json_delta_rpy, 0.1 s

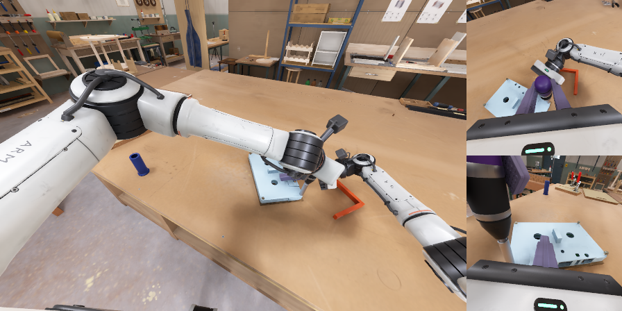R 564 -134 47, 1 91 -41, 100 -1 0, 0. L 506 -198 180, 57 -48 -67, -65 -76 0, 34. Base. Camera 151 11 527, 73 9 -68, 13 -99 0

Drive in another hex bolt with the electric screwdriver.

{"left": {"position": {"x": 0.2, "y": -0.3, "z": 2.6}, "grip": 0.19}}
